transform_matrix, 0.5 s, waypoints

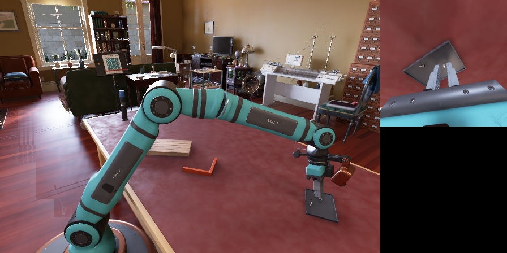R 411 -821 31, -8 -20 -98, 92 -38 1, 17. Base. Camera -397 -641 578, 85 36 -38, 39 -92 0
matrix: 0.376 0.923 -0.079 0.411 0.901 -0.384 -0.203 -0.821 -0.218 0.005 -0.976 0.031; gripper: 0.017
base: 0.000 0.000 0.000

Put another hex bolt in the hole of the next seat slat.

matrix: 0.299 0.925 -0.233 0.413 0.728 -0.380 -0.570 -0.817 -0.616 0.001 -0.787 0.037
